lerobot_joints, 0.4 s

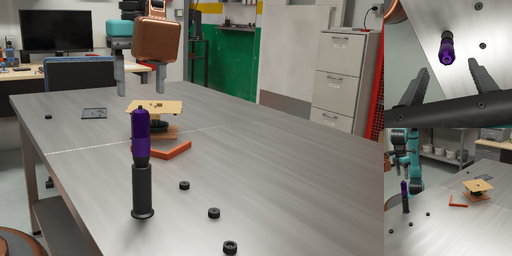R joints 52 0 93 0 87 44, 428 -471 262, 0 0 -100, 100 -10 0, 64. Base. Camera 155 -1115 398, 49 82 -29, 86 -51 2
{"j1.pos": 52.1, "j2.pos": -0.1, "j3.pos": 93.4, "j4.pos": 0.2, "j5.pos": 86.7, "j6.pos": 43.6, "grip.pos": 58, "forward.pos": 0.0, "left.pos": 0.0, "turn_left.pos": 0.0}

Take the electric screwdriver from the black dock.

{"j1.pos": 52.1, "j2.pos": -0.2, "j3.pos": 94.6, "j4.pos": 0.2, "j5.pos": 85.5, "j6.pos": 43.7, "grip.pos": 58, "forward.pos": 0.0, "left.pos": 0.0, "turn_left.pos": 0.0}
